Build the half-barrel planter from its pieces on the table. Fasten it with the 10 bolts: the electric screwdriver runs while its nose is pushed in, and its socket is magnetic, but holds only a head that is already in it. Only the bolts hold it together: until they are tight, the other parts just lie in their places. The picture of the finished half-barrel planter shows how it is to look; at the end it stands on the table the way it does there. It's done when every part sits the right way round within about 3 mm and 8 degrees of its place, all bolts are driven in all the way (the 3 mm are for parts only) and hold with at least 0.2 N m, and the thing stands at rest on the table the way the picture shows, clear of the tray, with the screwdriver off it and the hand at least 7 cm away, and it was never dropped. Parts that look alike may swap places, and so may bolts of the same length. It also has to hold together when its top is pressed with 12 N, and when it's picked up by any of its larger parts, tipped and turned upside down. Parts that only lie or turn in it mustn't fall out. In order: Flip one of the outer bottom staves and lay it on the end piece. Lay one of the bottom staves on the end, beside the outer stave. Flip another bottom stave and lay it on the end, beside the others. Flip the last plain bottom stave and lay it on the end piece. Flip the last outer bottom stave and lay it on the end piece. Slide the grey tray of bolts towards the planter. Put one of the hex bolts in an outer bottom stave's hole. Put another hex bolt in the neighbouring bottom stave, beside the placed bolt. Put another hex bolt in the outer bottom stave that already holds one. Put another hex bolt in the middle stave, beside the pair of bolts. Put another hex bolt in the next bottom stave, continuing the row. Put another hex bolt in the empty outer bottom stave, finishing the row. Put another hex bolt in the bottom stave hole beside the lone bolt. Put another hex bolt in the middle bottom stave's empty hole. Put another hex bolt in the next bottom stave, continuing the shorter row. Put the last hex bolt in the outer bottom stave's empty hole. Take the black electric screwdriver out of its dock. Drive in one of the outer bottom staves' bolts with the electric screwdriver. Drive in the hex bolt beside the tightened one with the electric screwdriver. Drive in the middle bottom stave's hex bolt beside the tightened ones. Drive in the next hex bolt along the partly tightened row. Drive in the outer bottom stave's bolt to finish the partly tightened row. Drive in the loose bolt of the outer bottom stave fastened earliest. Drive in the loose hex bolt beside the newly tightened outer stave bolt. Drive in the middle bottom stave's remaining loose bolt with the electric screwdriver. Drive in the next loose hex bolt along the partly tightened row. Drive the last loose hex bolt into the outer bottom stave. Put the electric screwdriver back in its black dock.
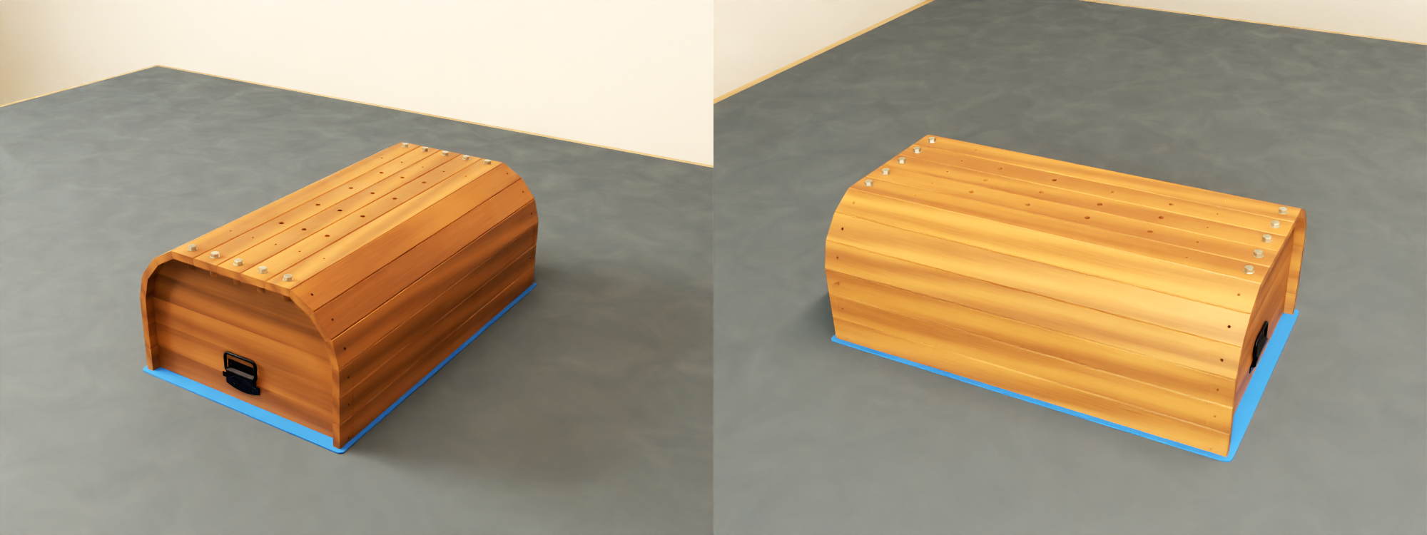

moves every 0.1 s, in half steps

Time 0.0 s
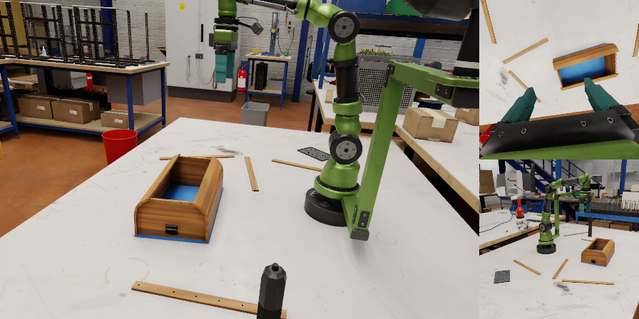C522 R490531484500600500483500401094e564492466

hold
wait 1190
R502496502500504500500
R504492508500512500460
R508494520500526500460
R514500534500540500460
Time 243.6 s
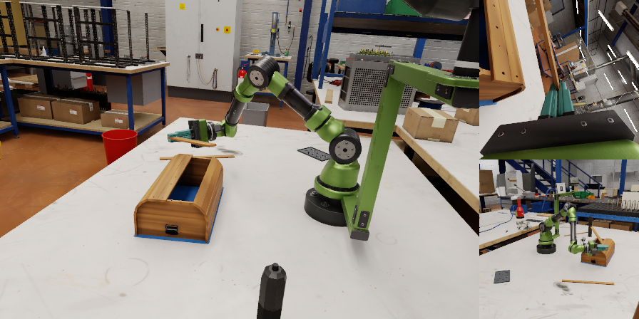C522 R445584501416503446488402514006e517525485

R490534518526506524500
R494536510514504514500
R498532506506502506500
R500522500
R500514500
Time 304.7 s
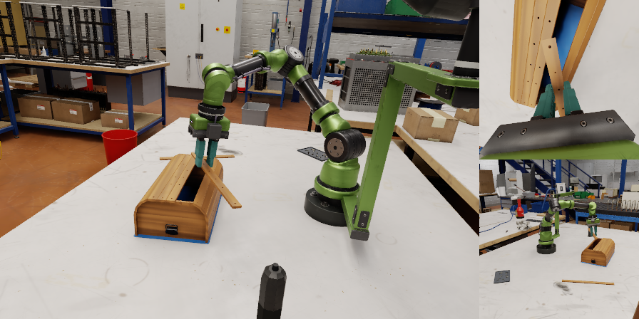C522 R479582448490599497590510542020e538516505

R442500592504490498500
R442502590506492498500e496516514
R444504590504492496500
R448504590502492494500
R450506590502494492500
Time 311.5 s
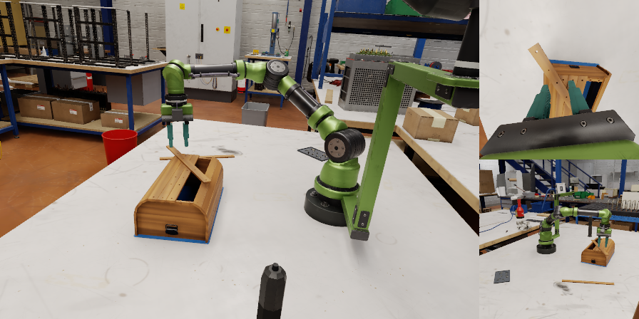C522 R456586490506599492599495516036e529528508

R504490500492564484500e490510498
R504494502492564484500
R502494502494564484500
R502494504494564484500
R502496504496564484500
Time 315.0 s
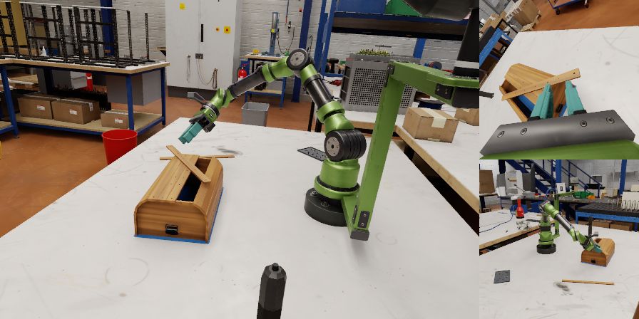C522 R457587505446553435451543576026e550518515

R496504508454542484500
R496504508450540484500e494502498
R496504508448538486500
R494504506446534488500e494512508
R496506508444532490500e492516510
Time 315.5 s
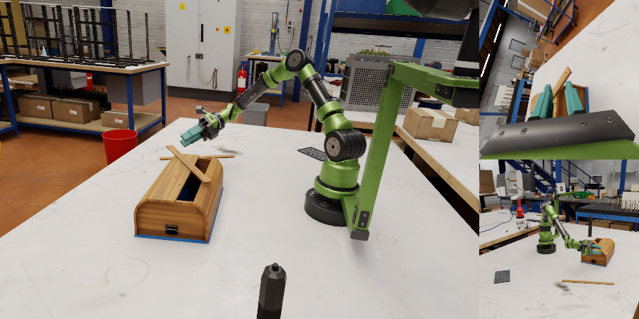C522 R455588508428531438486581557026e548519515

R496506506442528492500
R494506506440526492500
R492512504444520494500e484532516
R490516502452516496500
R486518496468510498500
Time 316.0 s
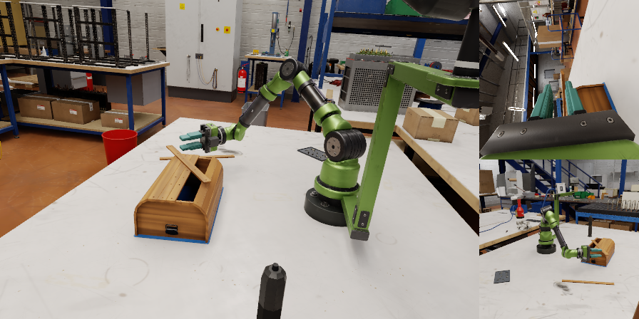C522 R454591509416505446500600509026e545526520

R482514492480506500500
R484508492
R488504492
hold
R498500498500500500500
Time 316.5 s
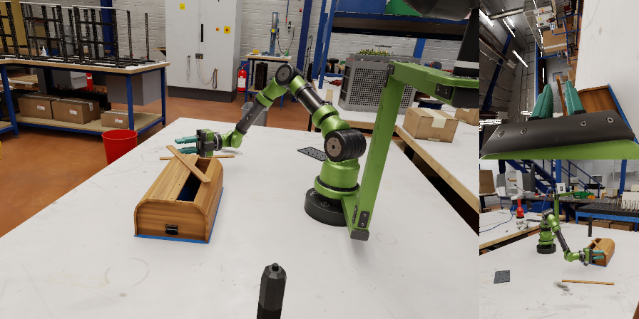C522 R450593507415500448500600500026e543530521

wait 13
R498500498
R492500496
R484500490
R476500484
R474500484500502500500
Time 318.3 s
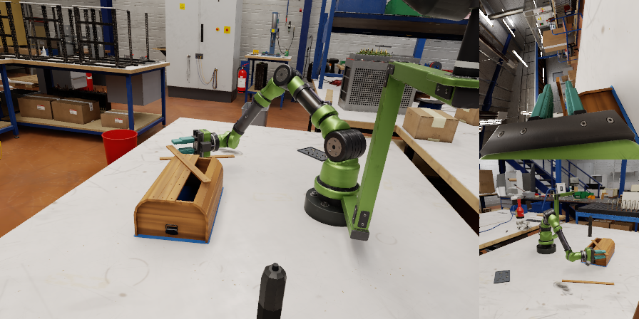C522 R447593505415500448500600500026e540531520

R480500488
R488500494
hold
hold
R500500500500500500474
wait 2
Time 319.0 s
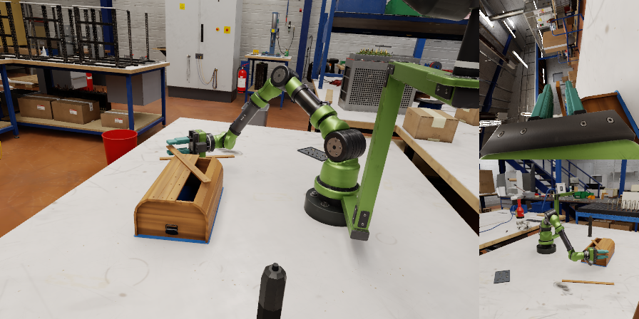C522 R444593503414500449500600500026e539531519

hold
hold
hold
hold
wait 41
R500496500
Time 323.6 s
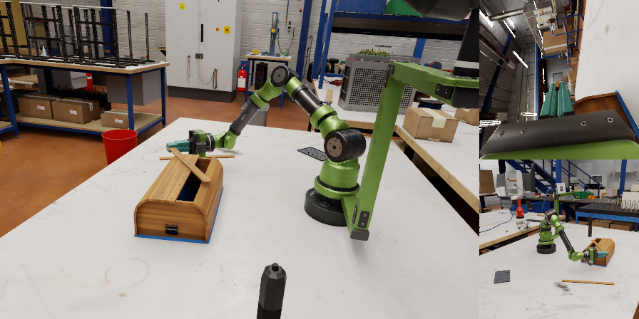C522 R444593503414500449500600500006e539531519

R500492500
R500478500502500500500
R500462498504498500500
R502440492508496500500
R502422486516492502500
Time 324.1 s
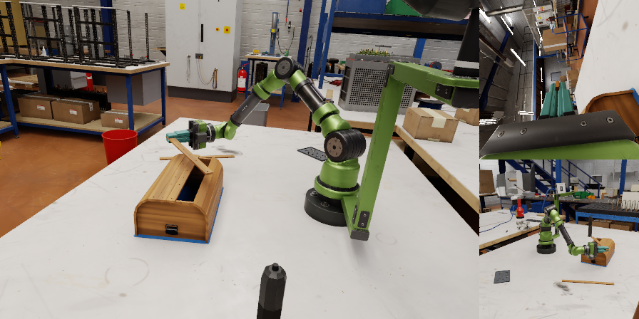C522 R444582502415502447500600505006e541524516

R506412480526488506500
R512410472532484510500
R516410466538480512500
R516410460540478516500
R518410454540478520500
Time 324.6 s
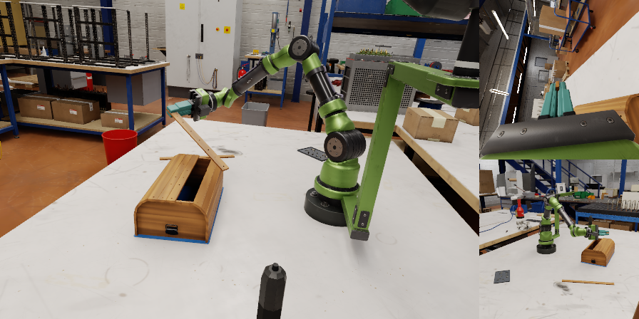C522 R447560495423513437488593534006e548508502

R520412448540478524500
R526416444540476528500
R532420442540476530500
R538424442538476534500
R542426440538474538500
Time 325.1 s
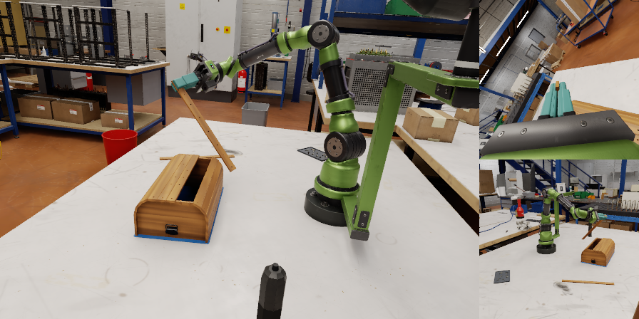C522 R456535478435520427451562561006e558497488

R546430442538472542500
R548434446538472546500
R550442452536474548500
R550450456534476550500
R550458462532476552500
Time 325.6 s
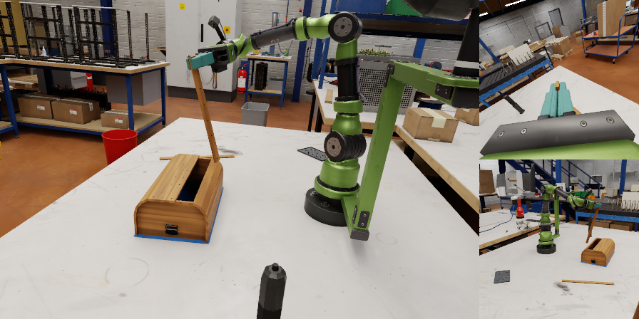C522 R470519464444520420420510559006e568492474

R550464466530476554500
R550472472528478556500
R550482476528480556500
R548490480528482558500
R546496484526482560500
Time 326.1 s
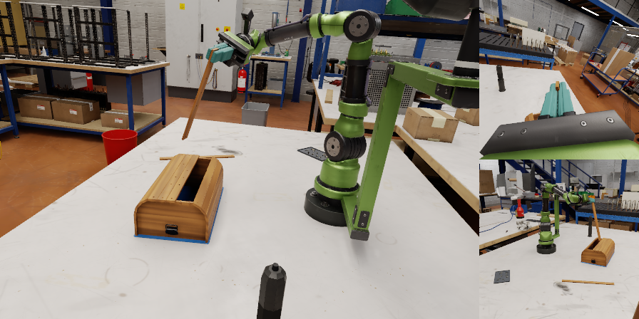C522 R483513457450514415422451538006e575490463

R544504488524484560500
R544512490524486560500
R538518494524486560500
R532522496524488562500
R530532496522490562500
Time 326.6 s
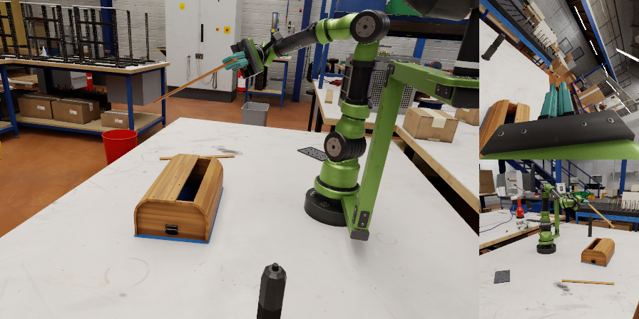C522 R494517455454506412460409515006e578490458

R528542498520492560500
R524556500518494554500
R520572500514496544500
R514584502510498530500
R508594500506498514500
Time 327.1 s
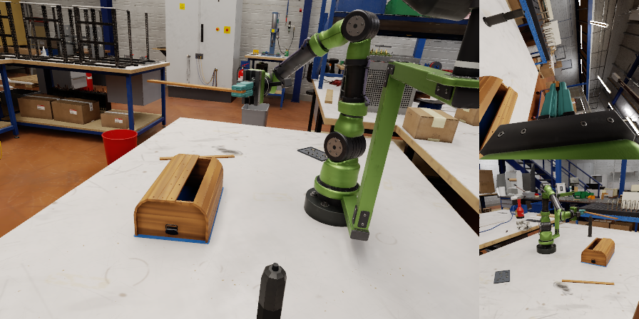C522 R499536455456499410499400502006e574490465

R504600500504498504500
R504602500502500502500
R504606500
R502608502e446534590
R502606502
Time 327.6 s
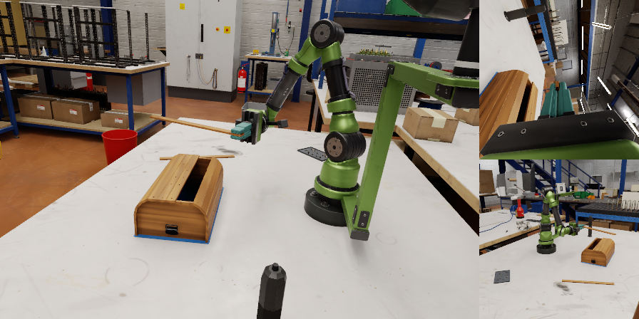C522 R500565455456498410501400501006e560496487

R502602502
R500596498
R498586496
R498570498
R498554500
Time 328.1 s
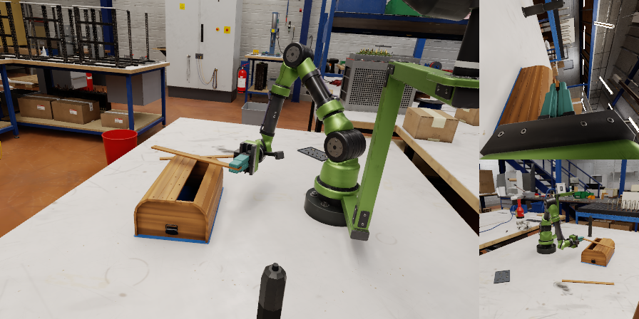C522 R500588454456499410500400501006e545513507

R498536500
R500522500
R500512502
R498506502
R498502502
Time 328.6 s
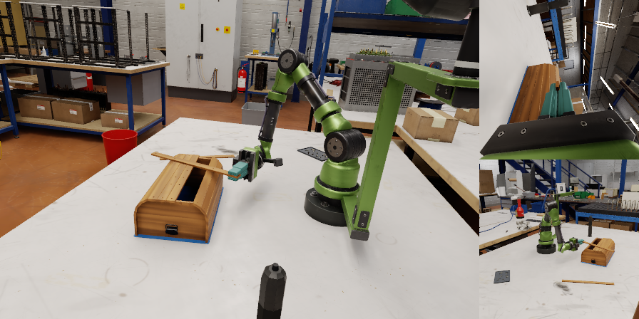C522 R500593454456499410500400501006e542518510

hold
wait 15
R500500500500500500518
hold
hold
hold
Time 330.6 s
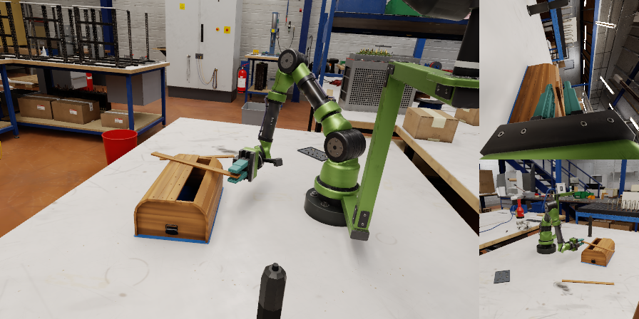C522 R500593454456499410500400501024e542518510

hold
R502500504
R504500510
R508498520502500498500
R512492530506500498512
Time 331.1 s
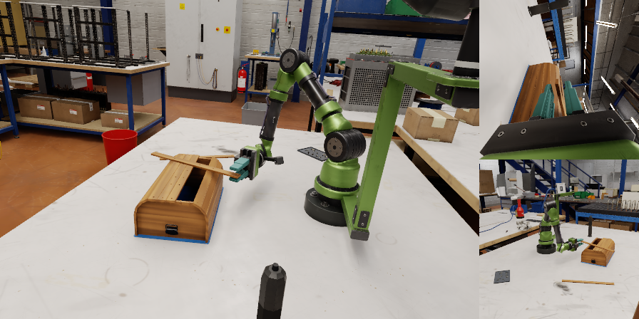C522 R501593458456501410499400499024e544517511

R506484534514500494500
R498476532526500488500
R486472524540500480500
R472470518550500474500
R458470512556498472500
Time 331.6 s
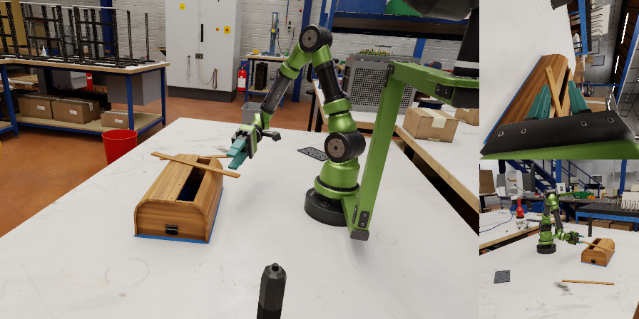C522 R497586465460539417483408465036e553500491

R446474510560500472500
R440478512560500472500
R434482514558502472500
R434486516560502472500
R438492516560502470500
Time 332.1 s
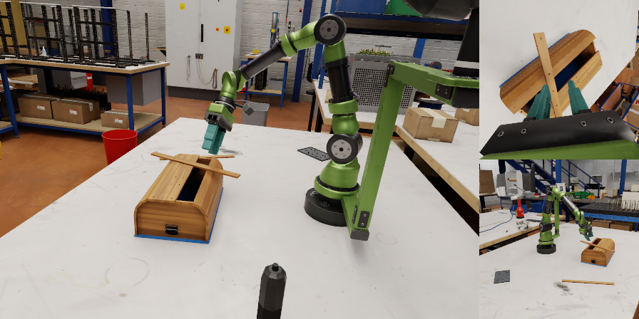C522 R482581468476583449465444425036e558493473

R444500514558502472500
R452508514558502474500
R464516514550502478500
R476522510538502482500
R486522506524500488500
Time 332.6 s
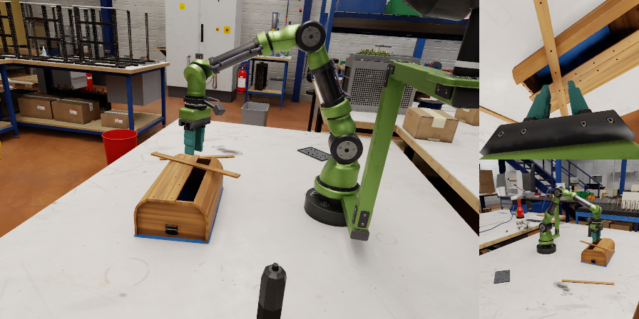C522 R470584472499600497456496410036e544498468

R494520504512500496500
R500514502
hold
R500500500500500498500
hold
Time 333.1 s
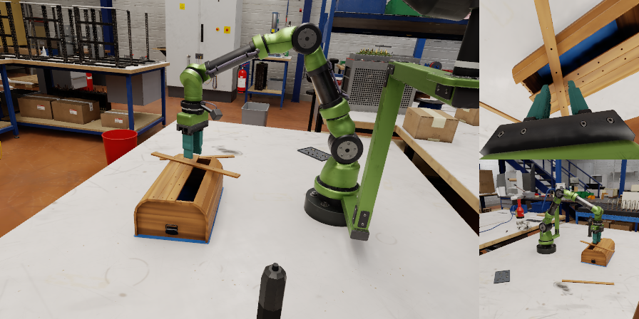C522 R469586472501600500456500410036e541500468

R500500500500500500500
hold
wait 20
R500502500500500500494
R500508500
R502518502
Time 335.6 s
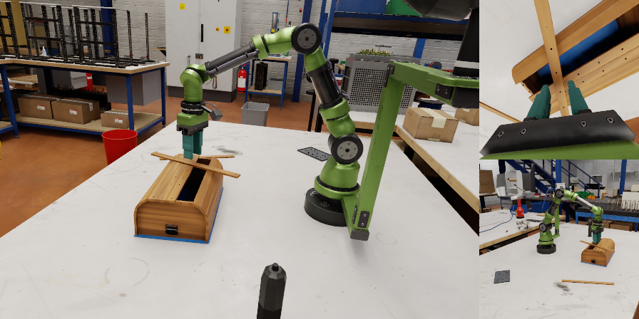C522 R469587472500600500456500410036e541500468

R502526502500500500504
R502530500
R502524500
R502514500
hold
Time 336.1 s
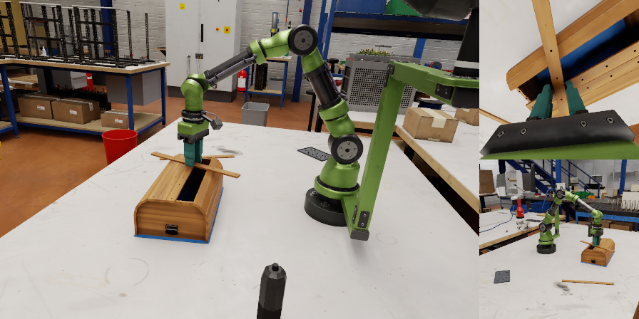C522 R470593472500600500456500410030e539501468

hold
R500500500500500500470
hold
hold
hold
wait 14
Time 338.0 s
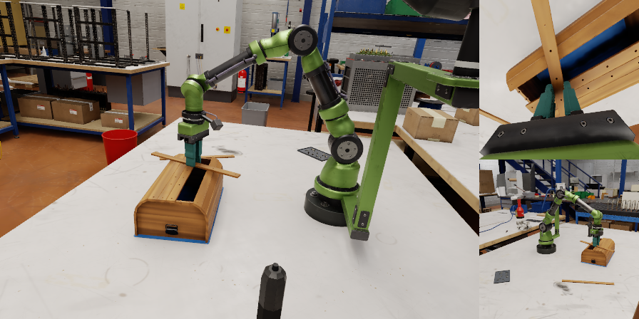C522 R470593472500600500456500410020e539501468

R500496500500502500500
R498492498500506500500
R498486494500514500500
R500482490500528500500
R502482482500544500500
